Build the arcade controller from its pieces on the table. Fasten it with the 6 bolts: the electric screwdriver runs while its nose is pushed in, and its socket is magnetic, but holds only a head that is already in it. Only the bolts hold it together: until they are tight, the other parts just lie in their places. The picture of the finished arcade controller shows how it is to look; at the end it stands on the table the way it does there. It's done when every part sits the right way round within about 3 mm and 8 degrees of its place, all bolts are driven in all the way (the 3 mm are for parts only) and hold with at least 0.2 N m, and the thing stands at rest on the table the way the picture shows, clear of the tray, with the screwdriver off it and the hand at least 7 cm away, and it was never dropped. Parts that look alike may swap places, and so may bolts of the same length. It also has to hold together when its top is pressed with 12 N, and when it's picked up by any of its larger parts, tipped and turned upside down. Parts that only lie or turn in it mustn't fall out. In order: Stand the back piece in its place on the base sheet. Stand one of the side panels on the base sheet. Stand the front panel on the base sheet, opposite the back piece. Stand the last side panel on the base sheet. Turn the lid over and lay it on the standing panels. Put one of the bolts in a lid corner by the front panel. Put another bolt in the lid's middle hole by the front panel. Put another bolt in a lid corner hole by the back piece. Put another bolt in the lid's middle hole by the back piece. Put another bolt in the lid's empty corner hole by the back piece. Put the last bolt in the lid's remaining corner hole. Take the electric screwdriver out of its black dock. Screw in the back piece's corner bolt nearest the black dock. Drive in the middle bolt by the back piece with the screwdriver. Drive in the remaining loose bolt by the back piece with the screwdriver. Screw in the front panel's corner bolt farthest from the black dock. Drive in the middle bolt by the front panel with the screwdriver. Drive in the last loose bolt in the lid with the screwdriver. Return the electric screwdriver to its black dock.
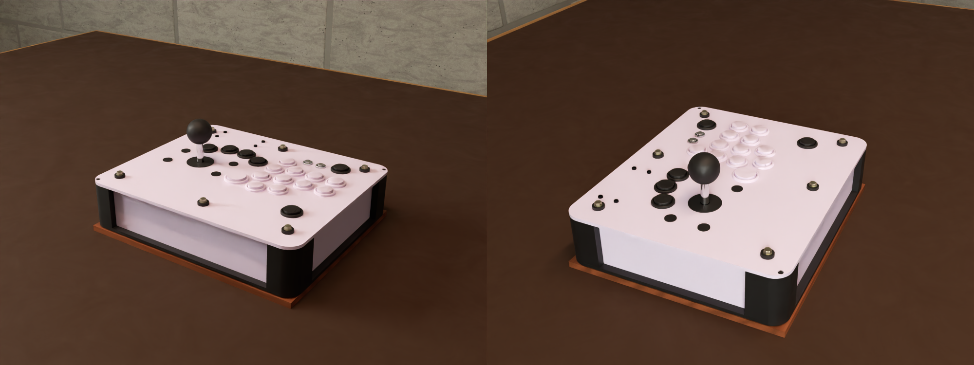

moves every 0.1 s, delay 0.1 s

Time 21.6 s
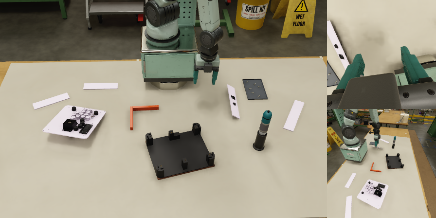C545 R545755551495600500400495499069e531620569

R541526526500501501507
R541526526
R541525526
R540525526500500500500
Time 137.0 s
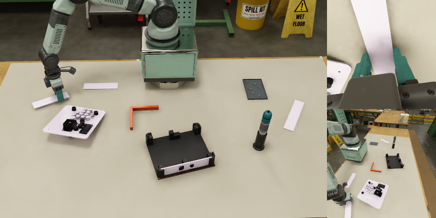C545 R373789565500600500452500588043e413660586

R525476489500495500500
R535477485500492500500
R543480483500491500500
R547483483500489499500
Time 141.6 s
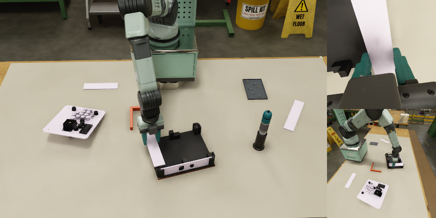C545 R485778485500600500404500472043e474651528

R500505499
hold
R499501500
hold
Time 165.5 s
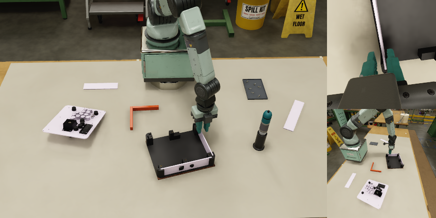C545 R538776502499600500406499467028e514645531

R523487523500472500500
R528488524500467500506
R531490523500465500500
R533492520501464500506
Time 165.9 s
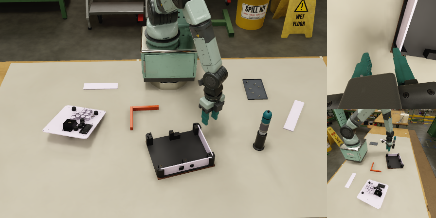C545 R547770510499600500424499435042e517640536

R536493516501464500500
R540493512500464500506
R543494510500465500500
R547495509500464500505
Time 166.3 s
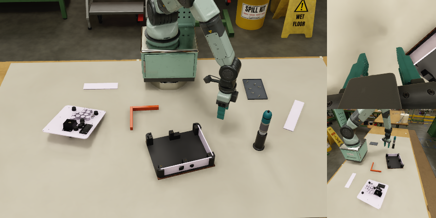C545 R564766518499600500473499404054e523641537

R549497506500465499500
R552498505500466499504
R554498504500468500500
R555499504500470500500e524528493
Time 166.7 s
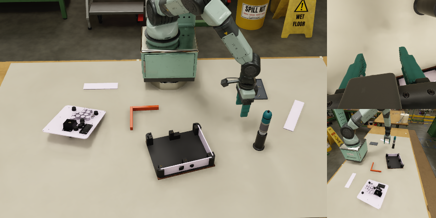C545 R585765521500600500523500403063e531649535

R554502503500472500500
R555505502500472500500
R554507503500474499500
R553509503500476499505
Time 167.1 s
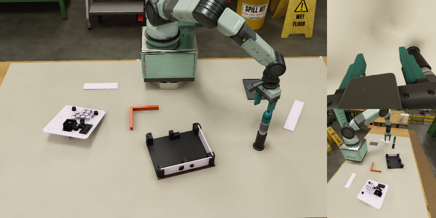C545 R607766522499600500560501420063e543663534

R553513504500478499500
R552517505500480499500
R545522506499483500500
R536527506499486500497
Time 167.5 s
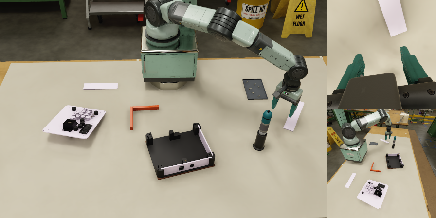C545 R626771523500600500579501439068e554676538

R525528504499490499500
R515527501500494499500
R508520500
R503513500
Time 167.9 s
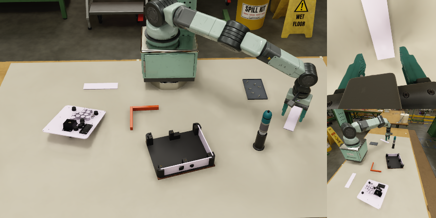C545 R638783525499600500588501453065e565694546

R501506499
hold
hold
hold
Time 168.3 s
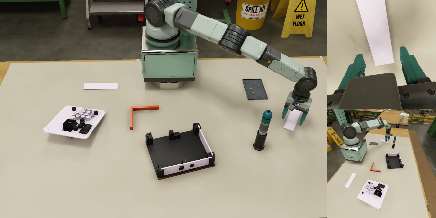C545 R638785525500600500588500452065e566696546

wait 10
R500501501
R500503501500499500503
R500505501
R500505500500500500496
R500505501
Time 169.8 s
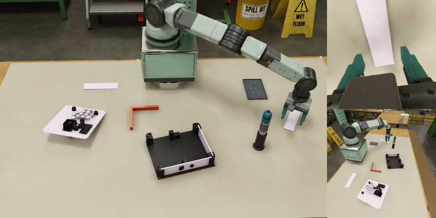C545 R638786525500600500588500453068e566696546

R501505501500500500492
R501505501
R501505501
R500505501
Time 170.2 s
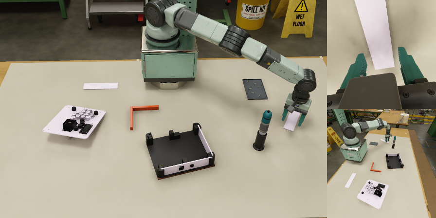C545 R639788526500600500588500453060e566698547

R500505501
R500505500
R501505500
R500505500
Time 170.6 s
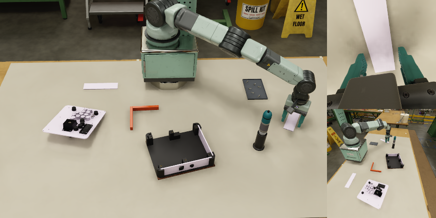C545 R639790526500600500588500453060e567700547

hold
R500502500
R500502500
R500503500
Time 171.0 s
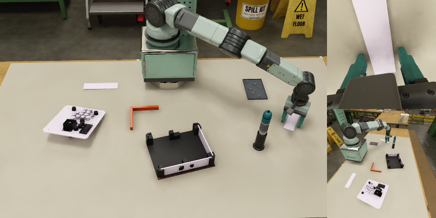C545 R639792526500600500588500453060e567701548

R500502499
R500500500
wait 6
R500500500500500500476
hold
hold
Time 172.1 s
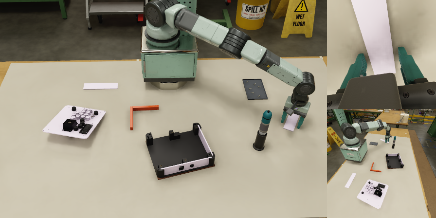C545 R639792526500600500588500453060e567701548

hold
hold
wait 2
R500500499500500500493
hold
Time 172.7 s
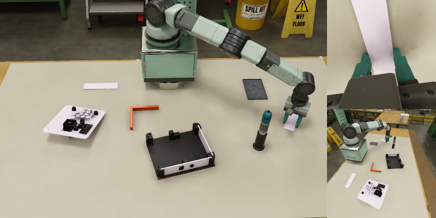C545 R639792526500600500588500453043e567701548

R500500500
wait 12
R500499500
R500495500
R499489500
R498480500
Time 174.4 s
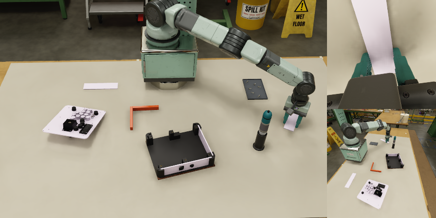C545 R639792526500600500588500453042e567701548

R496471500500501500500
R493462499500502500500
R487456497500504500500
R480455496500506500500
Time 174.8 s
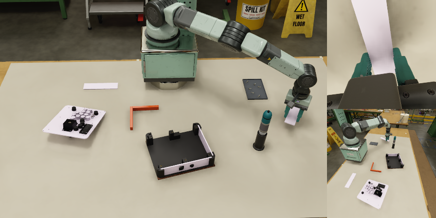C545 R637778526500600499587499451042e562685543

R472456494501507500500
R464460493501509501500
R459465493501511501500
R455469493500512501500e461458489
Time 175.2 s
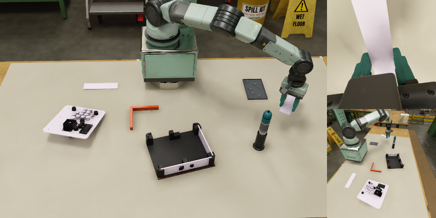C545 R624761523500600499581499442042e550665538

R452472492500514500500
R451478492501515500500
R448481493501516500500
R446486494501516501500
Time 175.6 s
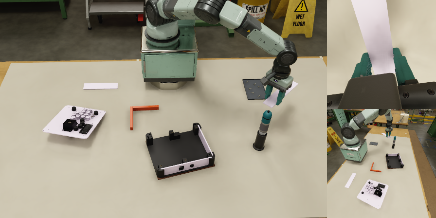C545 R607751520500600499570499428042e537653536

R444488495500517501500
R444491495500519500500
R446493496501520500500
R446495497501520500500
